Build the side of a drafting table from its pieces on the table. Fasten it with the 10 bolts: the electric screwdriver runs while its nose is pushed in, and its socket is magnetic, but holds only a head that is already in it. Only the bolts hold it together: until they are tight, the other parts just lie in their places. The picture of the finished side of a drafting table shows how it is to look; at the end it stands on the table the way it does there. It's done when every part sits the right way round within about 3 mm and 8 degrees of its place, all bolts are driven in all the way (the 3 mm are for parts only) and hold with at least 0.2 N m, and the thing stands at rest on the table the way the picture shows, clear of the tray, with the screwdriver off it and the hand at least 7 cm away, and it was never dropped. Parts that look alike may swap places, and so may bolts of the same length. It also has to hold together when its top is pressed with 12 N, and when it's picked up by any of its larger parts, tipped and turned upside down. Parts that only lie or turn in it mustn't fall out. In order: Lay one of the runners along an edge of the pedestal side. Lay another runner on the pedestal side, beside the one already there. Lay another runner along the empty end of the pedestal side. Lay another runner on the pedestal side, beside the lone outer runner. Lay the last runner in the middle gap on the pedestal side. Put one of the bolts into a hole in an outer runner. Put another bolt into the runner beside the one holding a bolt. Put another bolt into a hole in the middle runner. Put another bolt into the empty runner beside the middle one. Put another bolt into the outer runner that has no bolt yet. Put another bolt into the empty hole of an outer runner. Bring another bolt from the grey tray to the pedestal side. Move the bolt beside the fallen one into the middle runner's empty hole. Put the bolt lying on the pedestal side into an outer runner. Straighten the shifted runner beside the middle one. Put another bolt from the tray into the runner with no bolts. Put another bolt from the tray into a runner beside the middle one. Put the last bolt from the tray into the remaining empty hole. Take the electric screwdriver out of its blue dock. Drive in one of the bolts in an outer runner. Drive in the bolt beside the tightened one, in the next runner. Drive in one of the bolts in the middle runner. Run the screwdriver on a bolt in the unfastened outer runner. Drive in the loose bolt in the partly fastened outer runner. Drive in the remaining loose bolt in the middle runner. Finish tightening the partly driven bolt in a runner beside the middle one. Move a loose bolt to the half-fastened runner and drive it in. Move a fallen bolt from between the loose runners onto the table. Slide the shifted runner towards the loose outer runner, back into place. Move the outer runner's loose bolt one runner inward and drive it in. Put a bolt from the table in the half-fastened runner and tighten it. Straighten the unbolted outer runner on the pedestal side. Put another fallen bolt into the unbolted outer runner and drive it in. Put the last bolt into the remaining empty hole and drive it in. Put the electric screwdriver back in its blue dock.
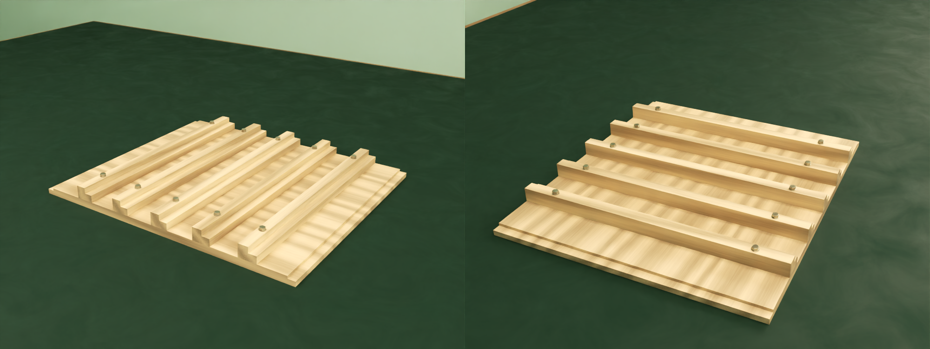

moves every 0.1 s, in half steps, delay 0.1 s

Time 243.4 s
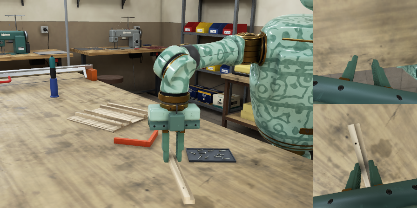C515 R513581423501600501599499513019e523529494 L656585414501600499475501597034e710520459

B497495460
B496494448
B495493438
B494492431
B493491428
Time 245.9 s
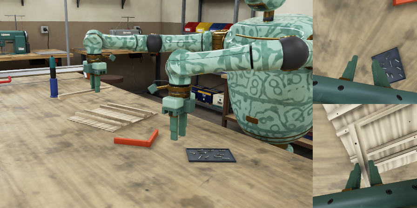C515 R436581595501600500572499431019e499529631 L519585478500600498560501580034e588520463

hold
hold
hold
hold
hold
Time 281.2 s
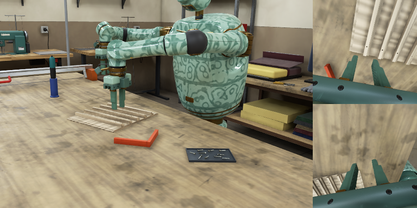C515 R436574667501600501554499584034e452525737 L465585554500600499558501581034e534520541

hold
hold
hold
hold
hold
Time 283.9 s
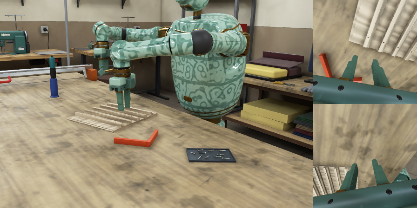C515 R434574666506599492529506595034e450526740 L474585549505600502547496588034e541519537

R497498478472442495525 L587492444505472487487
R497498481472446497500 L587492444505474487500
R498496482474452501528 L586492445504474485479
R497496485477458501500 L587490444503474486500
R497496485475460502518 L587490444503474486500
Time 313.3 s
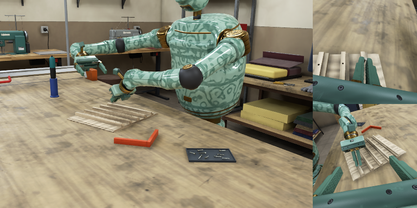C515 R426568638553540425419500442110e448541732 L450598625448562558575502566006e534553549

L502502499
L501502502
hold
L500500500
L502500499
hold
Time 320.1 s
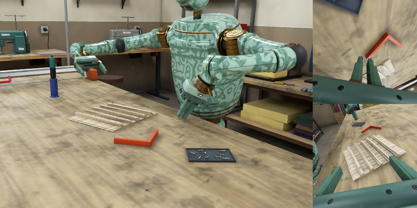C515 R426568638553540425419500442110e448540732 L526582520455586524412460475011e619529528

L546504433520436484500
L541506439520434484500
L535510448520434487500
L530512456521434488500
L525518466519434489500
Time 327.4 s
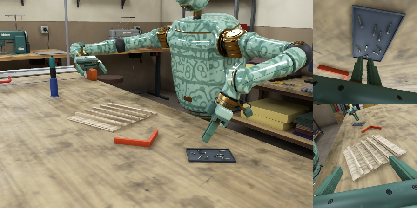C515 R426568638553540425419499442110e448540732 L540594495457590504492501400011e624528531

L501540502
L501536502
L501526502
L501518502
L501510502
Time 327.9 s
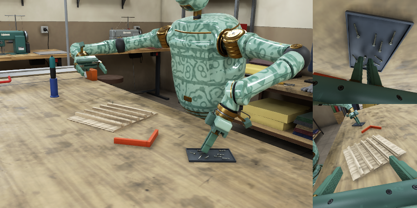C515 R426568638553540425419500442110e448540732 L540603495457590504492501400011e623531530

L501506502
hold
hold
L500500500500500500489
hold
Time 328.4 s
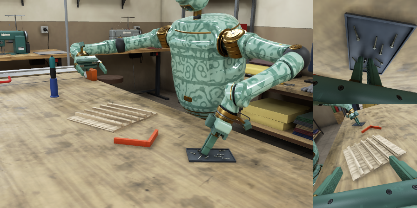C515 R426568638553540425419499442110e448540732 L541604495457590504492501400011e622531530

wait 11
L500498500
L500490500
L500480500500502500500
L501466502498504501500
L498456504498508501500
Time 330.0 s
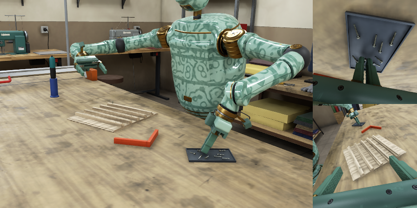C515 R426568638553540425419500442110e448540732 L540602495457590505492501400006e623531530

L494452506494520502500
L490454514491536504500
L482460524487552509500
L475466534483562511500
L465470545482566512500
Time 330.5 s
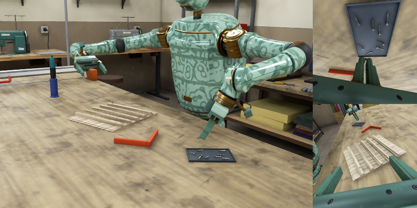C515 R426568638553540425419499442110e448540732 L539591498456589509467493406006e624528530

L456472553482566512500
L450474562481566515500
L443476570481564518500
L440480576481560518500
L437482581479558519500
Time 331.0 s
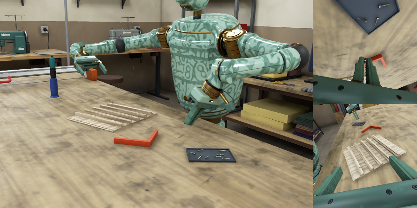C515 R426568638553540425419500442110e448540732 L527584513454586521422472444006e620530528

L433484583480556521500
L433486583483556521500
L433488583483552521500e451514485
L432488585481550522500
L430488583481548522500
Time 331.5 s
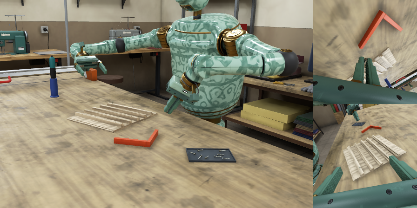C515 R426568638553540425419500442110e448541732 L511581535452582530413451494006e609535525

L432492585482546524500
L432494582482544524500
L432496582482544524500
L434496581483544526500
L433498583482544527500
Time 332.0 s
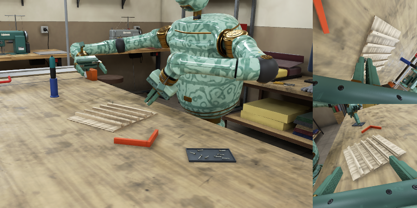C515 R426568638553540425419499442110e448541732 L493579557450578538432437538006e591540523

L433500583481544529500
L432502585480544531500e421516515
L433504583478544532500
L433502583477544534500
L434504581477544537500
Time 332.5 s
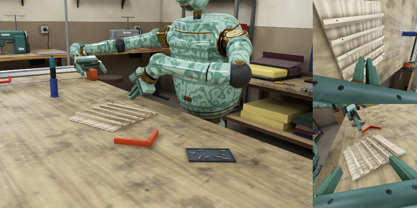C515 R426568638553540425419499442110e448540732 L475580578447572546472435571006e570545526

L434508578476546540500
L438510573476546540500
L443512570476546543500
L449516563474546547500
L455518555472544548500
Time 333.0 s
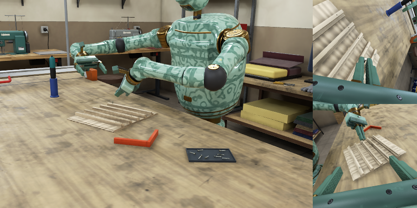C515 R426568638553540425419500442110e448540732 L458583598445563554527452583006e551551535

L464522543472544548500
L473524532474540547500
L482528519479532541500
L489532512485524532500
L494530506489516519500
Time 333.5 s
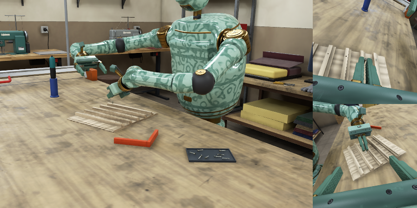C515 R426568638553540425419500442110e448540732 L449590609442553562569492572006e544557543

L499526503494508509500
L501518502498502504500
L503510501
L502504499
hold
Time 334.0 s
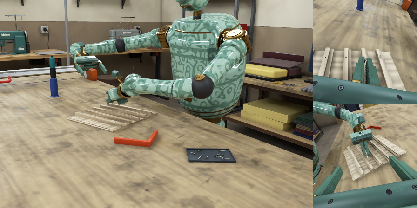C515 R426568638553540425419500442110e448540732 L448595610442551564575502566006e544561545

hold
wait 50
L498500504
L494500509
L490502514
L488502518
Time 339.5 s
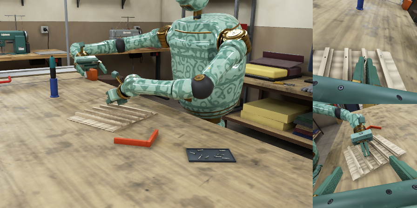C515 R426568638553540425419500442110e448540732 L447596610442551564575502566006e543561546

L486504519
L486504519
L488504515
L492502510
L496502505
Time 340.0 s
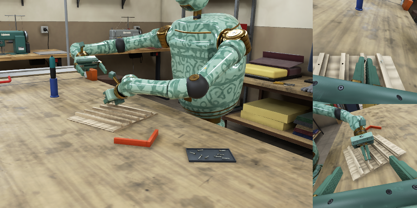C515 R426568638553540425419500442110e448540732 L444597615442551564575502566006e539562550

L500504500
L502504499
L503502501
L501502502
L501504502
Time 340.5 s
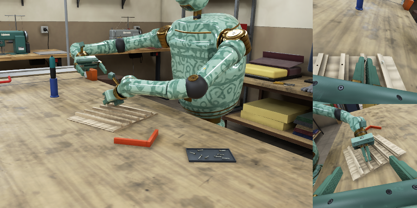C515 R426568638553540425419500442110e448540732 L443598615442551564575502566006e539562551

hold
L502502499
hold
hold
hold
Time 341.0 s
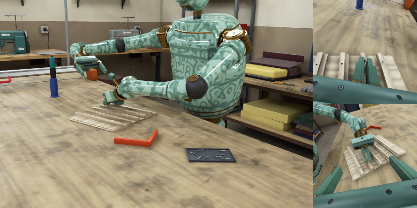C515 R426568638553540425419500442110e448540732 L443599615442551564575502566006e539563551

hold
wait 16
L501500502
hold
L500502500
L500502500500500500509
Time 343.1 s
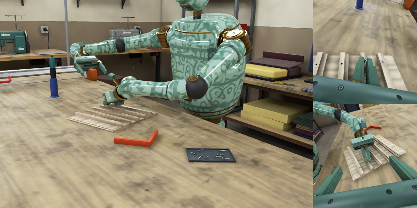C515 R426568638553540425419500442110e448540732 L443599615442551564575502566006e539563551

hold
L503500501500500500514
L503500501500500500505
hold
hold
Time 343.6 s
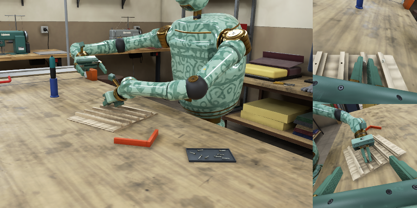C515 R426568638553540425419500442110e448540732 L443600615442551564575502566012e539563551

L500498500
hold
hold
L507494496
L512490489
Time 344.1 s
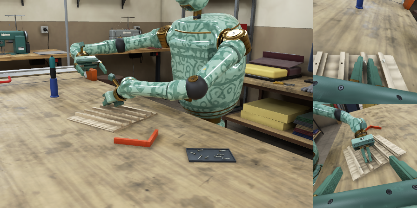C515 R426568638553540425419500442110e448540732 L443600615442551564575502566012e539563551

L520484477501498497500
L529480468503496493500
L540482452509490484500
L549486436515482473500
L555488424520474465500
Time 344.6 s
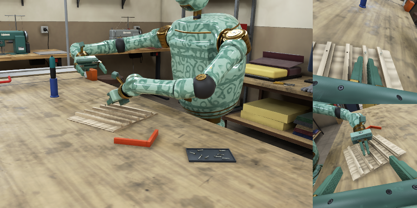C515 R426568638553539425419500442110e448540732 L451596606443553562571493571012e545560544

L562490420524470460500
L564490416523470458500
L564490416521470459500
L562488417520470462500
L562488417520470462500
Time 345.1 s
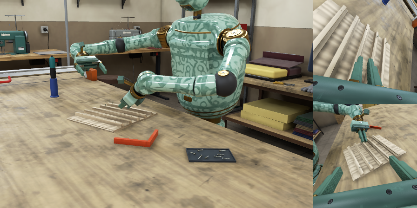C515 R426568638553539425419500442110e448540732 L467593585446561558541458581012e562555532

L564486416520470462500e564464469
L566484415519468463500
L565486413519468463500
L565486413517468464500
L565486413517466464500
